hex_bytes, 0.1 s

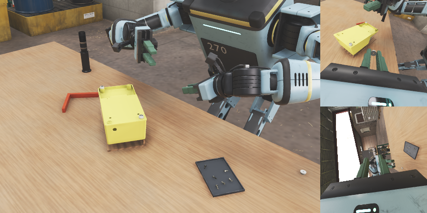R -24 359 913, 33 8 -94, -7 100 6, 28. L 90 440 857, -64 42 65, 71 -1 71, 16. Base. Camera 656, 0 51 86, 100 0 0

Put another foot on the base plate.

800800800800800800BFA8B879F82580E91C7F5E5B800800800
